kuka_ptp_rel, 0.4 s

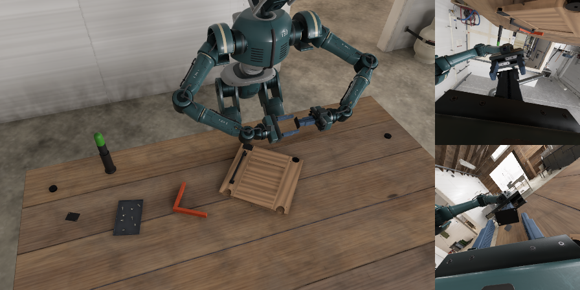R joints 60 46 -84 96 -3 40 -87, 449 -14 912, 1 100 3, 90 0 -43, 58. L joints 65 46 -89 95 -1 41 67, 449 17 911, -1 -100 0, 100 -1 0, 4. Torso joints 320. Base. Camera 1299 -617 1847, -65 21 -73, 30 95 0

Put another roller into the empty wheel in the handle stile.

R: PTP_REL {A1 -0.64, A2 -0.43, A3 0.48, A4 0.31, A5 0.23, A6 -0.94, A7 -0.58}
L: GRIP(0.1)
